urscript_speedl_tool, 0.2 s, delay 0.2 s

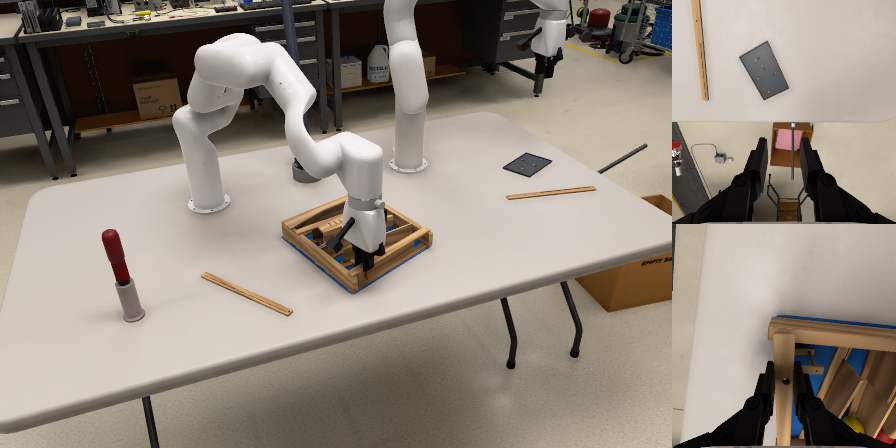R 38 760 1049, -2 100 0, -67 -1 74, 19. L 628 534 1713, 0 100 0, -33 0 94, 35. Camera 833, -2 53 85, 100 4 0

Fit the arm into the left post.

speedl(in_tool([-0.019, 0.001, 0.000, 0.00, 0.00, 0.00]), a=5) # right
rq_move(230) # right
speedl(in_tool([0.000, 0.000, 0.000, 0.00, 0.00, 0.00]), a=5) # left
rq_move(155) # left
